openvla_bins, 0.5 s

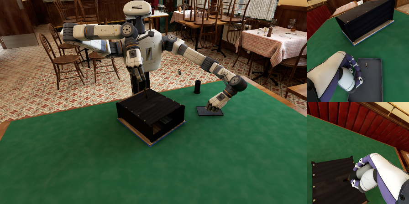R -55 -124 891, 23 76 60, 0 62 -78, 25, tips 16 23 124, 24 62 125, 7 65 125, -11 44 56, -22 41 51. L 341 48 1088, -14 66 74, 86 -30 42, 0, tips 18 -38 105, 20 -51 107, 6 -45 64, -10 -42 57, -22 -41 52. Base. Camera 1441, -4 -83 -55

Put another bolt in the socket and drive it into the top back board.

220 115 133 140 150 100 25 128 128 128 128 128 128 128 128 128 128 128 128 128 128 128 128 115 121 166 72 127 0 128 128 128 128 128 128 128 128 128 128 128 128 128 128 128 128 128 128
